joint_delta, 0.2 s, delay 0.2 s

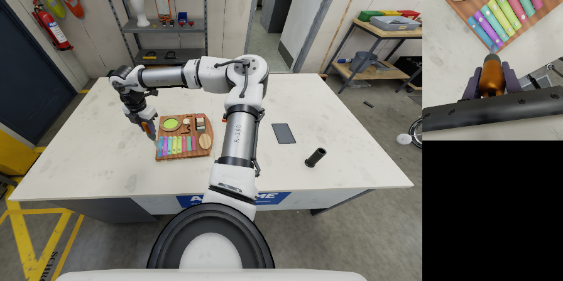R joints 20 107 -98 101 -74 79 99, 679 258 202, 0 0 -100, -34 -94 0, 34. Torso joints 659. Base. Head 0 52. Camera 245 0 683, 62 0 -79, 0 -100 0

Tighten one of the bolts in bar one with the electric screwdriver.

R497499499499499499501466 B500500500 E500500
